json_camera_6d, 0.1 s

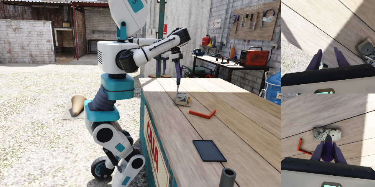R 284 -127 1342, 20 95 23, 34 -29 90, 36. L 175 -178 1582, 2 95 33, 75 20 -63, 50. Base. Camera 479, 3 -95 -31
{"right": {"position": [0.284, -0.127, 1.342], "rotation": [-0.920, 0.104, 0.379, 0.336, -0.290, 0.896], "gripper": 0.036}, "left": {"position": [0.175, -0.178, 1.582], "rotation": [0.657, -0.259, 0.708, 0.754, 0.198, -0.627], "gripper": 0.050}, "base": [0.000, 0.000, 0.000]}

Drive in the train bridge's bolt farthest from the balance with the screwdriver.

{"right": {"position": [0.284, -0.124, 1.343], "rotation": [-0.920, 0.103, 0.377, 0.337, -0.283, 0.898], "gripper": 0.026}, "left": {"position": [0.176, -0.178, 1.583], "rotation": [0.657, -0.259, 0.708, 0.754, 0.198, -0.626], "gripper": 0.050}, "base": [0.000, 0.000, 0.000]}
